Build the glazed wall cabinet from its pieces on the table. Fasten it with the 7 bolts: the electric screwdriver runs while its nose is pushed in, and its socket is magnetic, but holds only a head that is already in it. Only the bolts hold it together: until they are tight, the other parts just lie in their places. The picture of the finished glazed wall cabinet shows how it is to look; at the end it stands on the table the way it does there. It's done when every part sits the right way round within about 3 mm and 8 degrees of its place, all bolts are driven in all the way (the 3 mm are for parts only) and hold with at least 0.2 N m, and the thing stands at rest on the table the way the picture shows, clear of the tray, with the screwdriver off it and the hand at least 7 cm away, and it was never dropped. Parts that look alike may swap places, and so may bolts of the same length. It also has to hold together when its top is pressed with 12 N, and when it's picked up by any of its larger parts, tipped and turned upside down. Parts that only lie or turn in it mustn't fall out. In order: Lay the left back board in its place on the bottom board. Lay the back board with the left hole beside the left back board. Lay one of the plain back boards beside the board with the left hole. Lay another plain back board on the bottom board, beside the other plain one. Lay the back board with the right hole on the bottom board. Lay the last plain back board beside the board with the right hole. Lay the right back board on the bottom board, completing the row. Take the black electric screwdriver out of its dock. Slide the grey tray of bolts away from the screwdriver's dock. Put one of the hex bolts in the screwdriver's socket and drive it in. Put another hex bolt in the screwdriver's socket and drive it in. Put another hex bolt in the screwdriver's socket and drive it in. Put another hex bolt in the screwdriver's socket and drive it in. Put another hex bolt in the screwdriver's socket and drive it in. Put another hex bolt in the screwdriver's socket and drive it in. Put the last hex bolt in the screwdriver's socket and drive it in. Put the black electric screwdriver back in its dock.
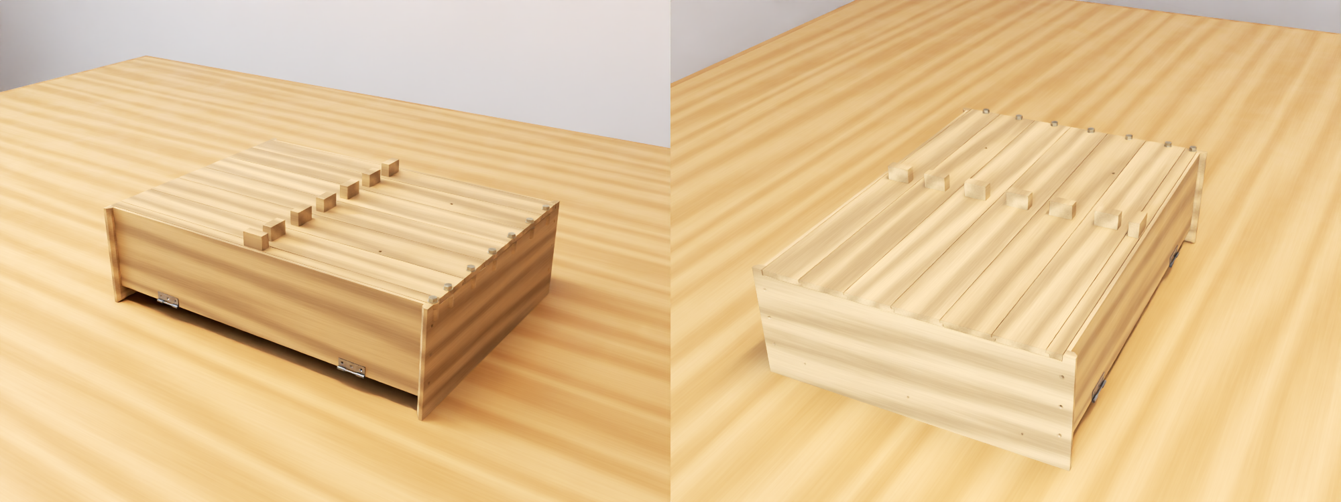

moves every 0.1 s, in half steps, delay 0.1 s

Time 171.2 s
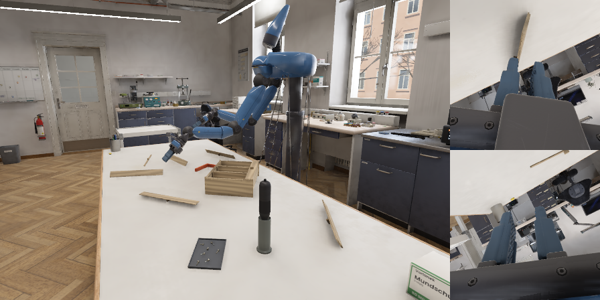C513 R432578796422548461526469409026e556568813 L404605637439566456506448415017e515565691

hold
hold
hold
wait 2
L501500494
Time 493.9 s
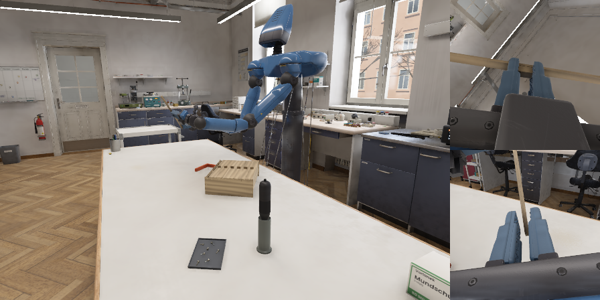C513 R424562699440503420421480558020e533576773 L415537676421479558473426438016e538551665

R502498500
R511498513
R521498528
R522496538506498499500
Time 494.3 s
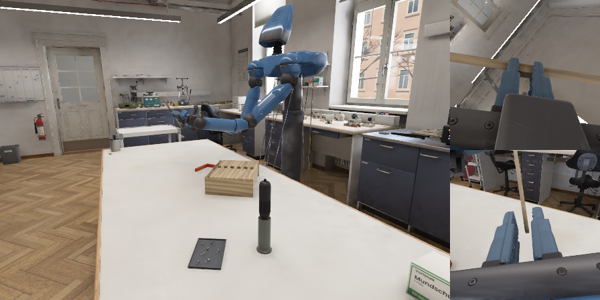C513 R426562702440503420421480558020e536577775 L415537676421479558473427438016e538551665

R517490536513494495508 L502500500
R487482511529490489500 L509502487492498503500
R455478486546490480515 L517508467479494508500
R438478478553496471500 L529516445465492513500
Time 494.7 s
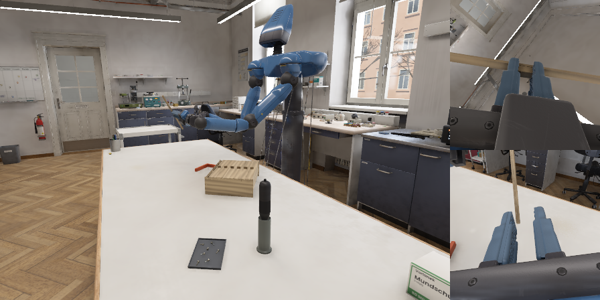C513 R424558705446525419416476548035e527574773 L417538674421481558477421443016e540553664

R438482480554504465507 L543520428454490518500
R443484483552512463500 L550520422448488517500
R453486484548518460507 L552516423444488515500
R461486488544522460500 L550518420441490512500
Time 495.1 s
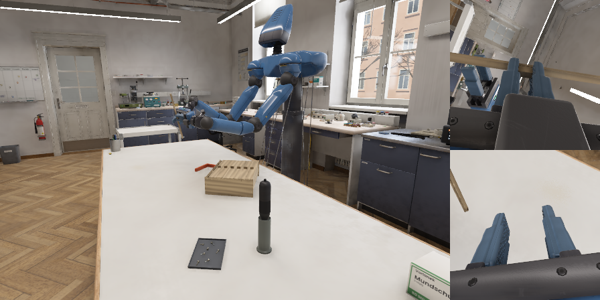C513 R411555701455566441413483547049e503557761 L427543657417494556491403476016e547557658

R469486491544524458506 L546522418441490510500
R476490494540522458500 L544524420441490508500
R484492498536518459503 L545526424441492504500
R492496503529512467500 L547530424442494500500
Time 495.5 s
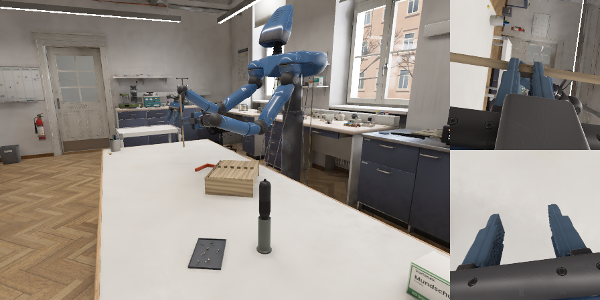C513 R405553700473592471418494557058e488532749 L437548639414512549498402521016e554560653

R498496504520508476500 L550530420438494498500
R502498504511504487500 L554530421436496494500
L555532425437498490500
L553538427439500486500
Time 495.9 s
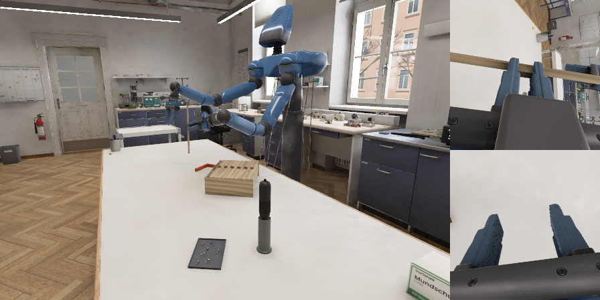C513 R405553701483597481420498559058e484521745 L449555622413536535494423563016e558561649

L551540429439502482500
L553542429440506476500
L555544427442508472500
L555546431447512467500
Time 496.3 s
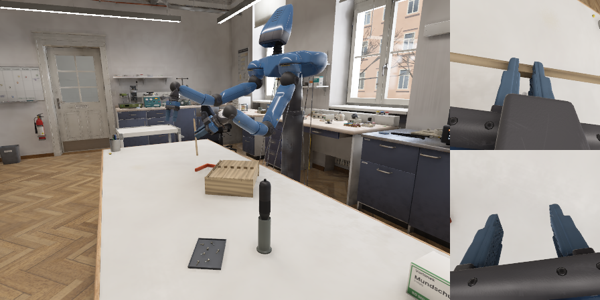C513 R405553700483597481420498559058e484521745 L460565606422561516488460591016e561561646

L556552435449514461500
L554554441456518456500
L551556447462520452500
L550556457471524449500
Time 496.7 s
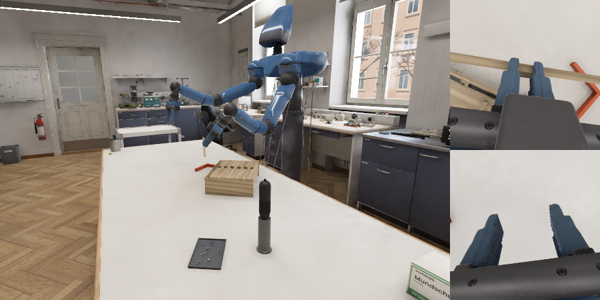C513 R405553700483597481420498559058e484521745 L473577592447585500494496600016e558558642

L549556467477526446500
L546550476487526443500
L544546484498524442500
L533540493502518454500
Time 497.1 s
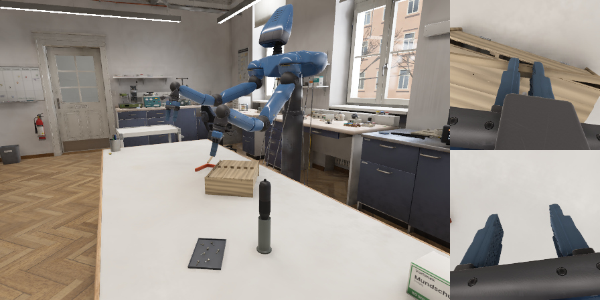C513 R405553700483597481420498559058e484521745 L483588586486599498515504599016e550549638

L520536500503512472500
L510532501502506484500
L504528500
L502518502
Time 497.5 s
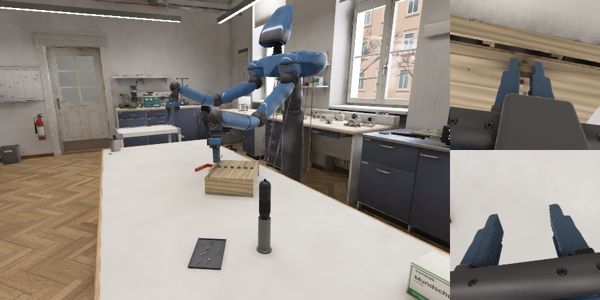C513 R405553700483597481420498559058e484521745 L486596586500600500521500598016e547545637

L502508502500500500500
hold
hold
hold
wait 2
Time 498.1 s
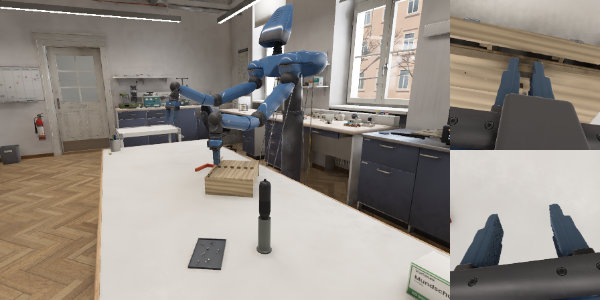C513 R405553700483597481420498559058e484521745 L486597586500600500521500598016e547545637

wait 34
L500500500
L498508502500502500500
L498514504
L498514502
L500512500
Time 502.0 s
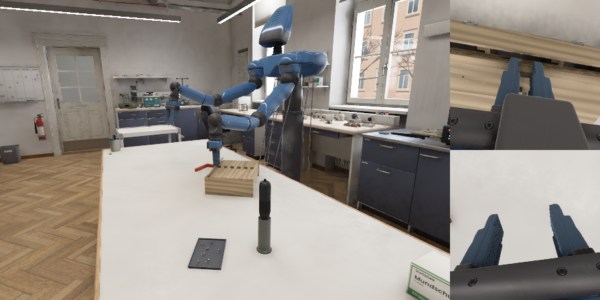C513 R405553700483597481420498559058e484521745 L486599586500600500522500598016e547545637

L500510500
L500508502
hold
L500502500
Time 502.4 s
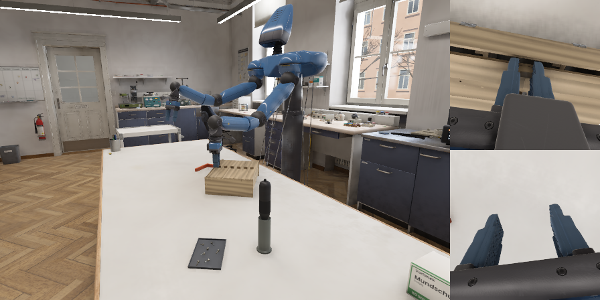C513 R405553700483597481420498559058e484521745 L485601586500600500522500598016e547545637

L500502500
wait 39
L498500500
L496498500
L496498502
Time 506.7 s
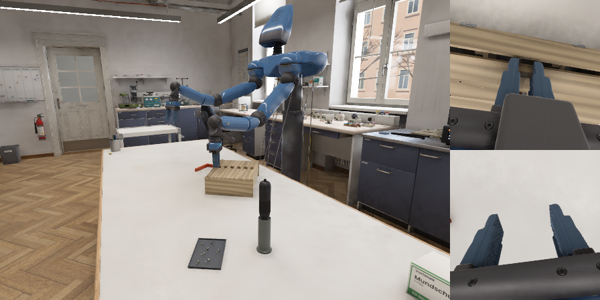C513 R405553700483597481420498559058e484521745 L485601586500600500522500598016e546545637

L496498502
hold
L496500500
L496500500
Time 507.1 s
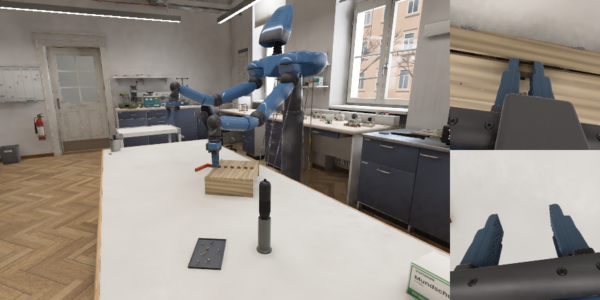C513 R405553700483597481420498559058e484521745 L484601586500600500522500598016e546544637

L496498500
L496500500
L498502500
L500504500500500502500
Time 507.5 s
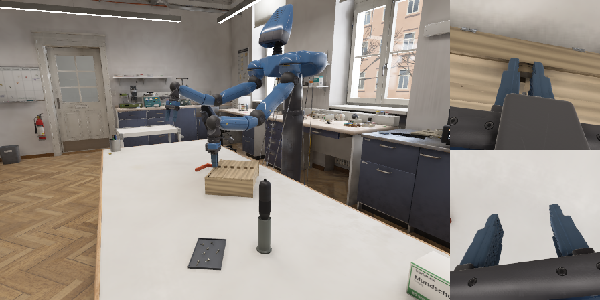C513 R405553700483597481420498559058e484521745 L484601586501600500522500598016e545543637

L500506500
hold
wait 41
L500500500500500500515
L500500500500500500513
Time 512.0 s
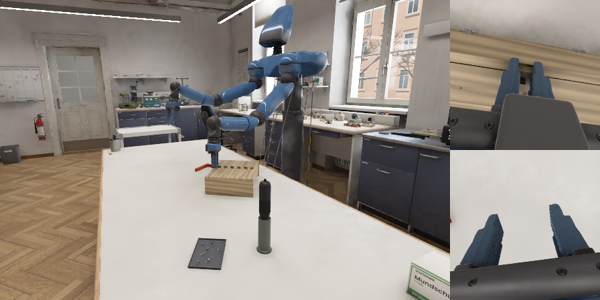C513 R405553700483597481420498559058e484521745 L484602586500600500522500598016e546543637

hold
hold
hold
L508500499
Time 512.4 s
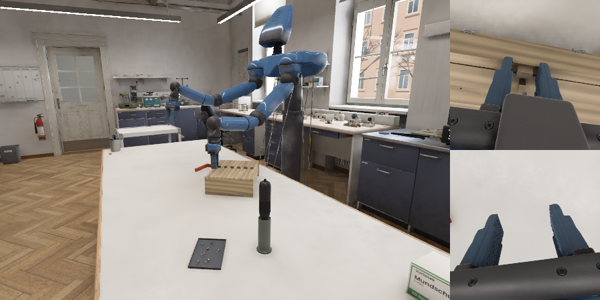C513 R405553700483597481420498559058e484521745 L483602586500600500522500598029e545543637

L516498496
L523498494
L527498494
L527498494
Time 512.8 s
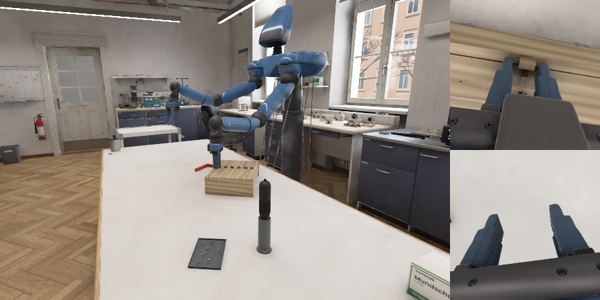C513 R405553700483597481420498559058e484521745 L488602585500600500522500598029e549547637

L521498494
L512498497
hold
hold
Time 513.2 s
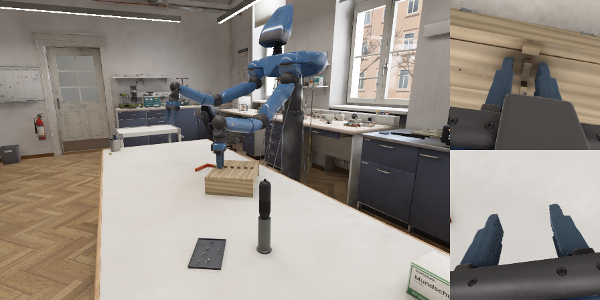C513 R405553700483597481420498559058e484521745 L491601584500600500522500598029e550548637

L500500500500500500470
hold
hold
hold
hold
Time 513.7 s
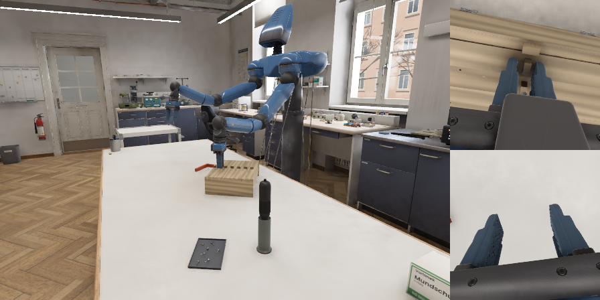C513 R405553700483597481420498559058e484521745 L491601584500600500522500598007e550548637

hold
hold
L498498502
L496498502
L496500502
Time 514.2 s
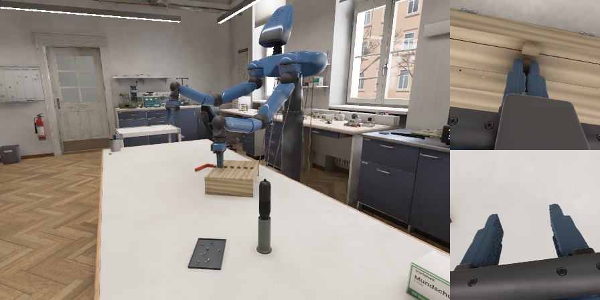C513 R405553700483597481420498559058e484521745 L490601584500600500522500598006e550548637

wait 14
R500500500
hold
hold
hold
hold
hold
hold
hold
hold
hold
hold
hold
hold
hold
L498498500500500500514
hold
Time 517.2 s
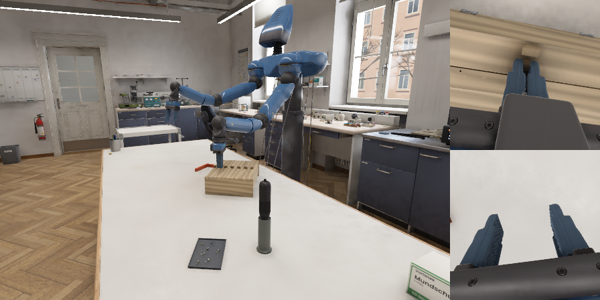C513 R405553700483597481420498559058e484521745 L490601584500600500522500598006e550548637

hold
hold
hold
L502500500
L502496500
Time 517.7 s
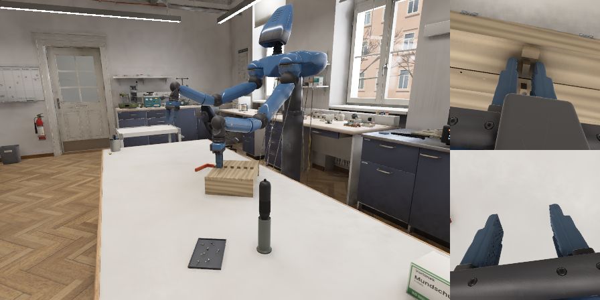C513 R405553700483597481420498559058e484521745 L490601584500600500522500598020e550548637

L502480502
L502462504
L500444502498500502500
L500432498495500506500
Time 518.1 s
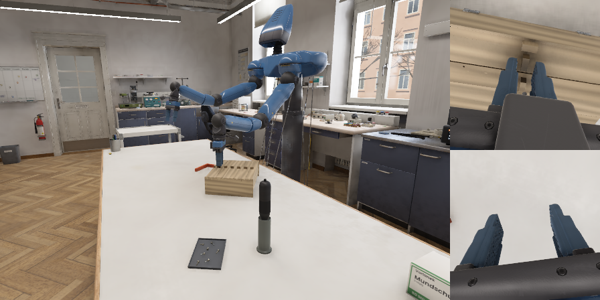C513 R405553700483597481420498559058e484521745 L490596585500600500522500598020e550548637

L503424488489498513500
L506422480482496520500
L506420476478496524500
L508426479478496524500
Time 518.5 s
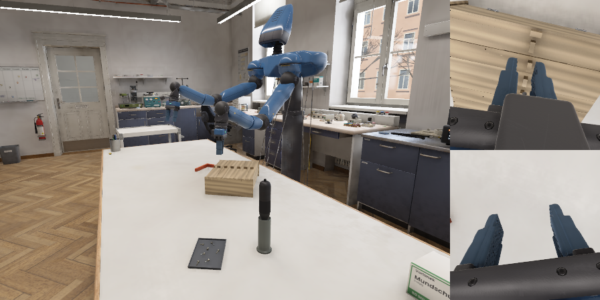C513 R405553700483597481420498559058e484521745 L490579582488599489519513597020e553551638

L506444482482496518500
L503464486489498513500
L501484492
L500496496498500502500
